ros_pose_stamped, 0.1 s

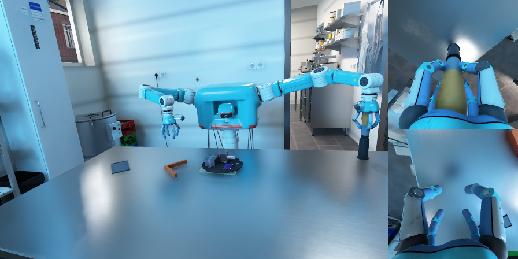R 420 -278 120, 0 0 -100, 75 -66 0, 60, tips 0 -37 123, 36 0 123, 0 36 123, -36 0 123. L 382 729 156, 2 -1 -100, 0 -100 1, 26, tips 0 22 122, 19 0 122, 0 -18 122, -18 0 122. Base. Camera 1624 332 483, -91 -34 -24, -33 94 -9
right_pose: {position: {x: 0.4201, y: -0.2776, z: 0.1200}, orientation: {x: -0.912, y: -0.410, z: 0.000, w: 0.001}}
right_gripper: {position: 0.0598}
right_thumb: {thumb_x: 0.0000, thumb_y: -0.0368, thumb_z: 0.1230}
right_index: {index_x: 0.0365, index_y: 0.0000, index_z: 0.1230}
right_middle: {middle_x: 0.0000, middle_y: 0.0364, middle_z: 0.1231}
right_ring: {ring_x: -0.0363, ring_y: 0.0000, ring_z: 0.1228}
left_pose: {position: {x: 0.3818, y: 0.7286, z: 0.1556}, orientation: {x: 1.000, y: 0.001, z: 0.009, w: 0.004}}
left_gripper: {position: 0.0261}
left_thumb: {thumb_x: 0.0000, thumb_y: 0.0220, thumb_z: 0.1216}
left_index: {index_x: 0.0191, index_y: 0.0000, index_z: 0.1215}
left_middle: {middle_x: 0.0000, middle_y: -0.0175, middle_z: 0.1218}
left_ring: {ring_x: -0.0177, ring_y: 0.0000, ring_z: 0.1222}
base: {forward: 0.0000, left: 0.0000, turn_left: 0.000}

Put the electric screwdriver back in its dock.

right_pose: {position: {x: 0.4204, y: -0.2775, z: 0.1199}, orientation: {x: -0.912, y: -0.411, z: 0.000, w: 0.001}}
right_gripper: {position: 0.0596}
right_thumb: {thumb_x: 0.0000, thumb_y: -0.0364, thumb_z: 0.1229}
right_index: {index_x: 0.0364, index_y: 0.0000, index_z: 0.1229}
right_middle: {middle_x: 0.0000, middle_y: 0.0363, middle_z: 0.1230}
right_ring: {ring_x: -0.0363, ring_y: 0.0000, ring_z: 0.1227}
left_pose: {position: {x: 0.3825, y: 0.7288, z: 0.1552}, orientation: {x: 1.000, y: 0.001, z: 0.011, w: 0.003}}
left_gripper: {position: 0.0117}
left_thumb: {thumb_x: 0.0000, thumb_y: -0.0060, thumb_z: 0.1036}
left_index: {index_x: -0.0229, index_y: -0.0040, index_z: 0.0825}
left_middle: {middle_x: 0.0010, middle_y: 0.0233, middle_z: 0.0839}
left_ring: {ring_x: 0.0203, ring_y: -0.0080, ring_z: 0.0913}
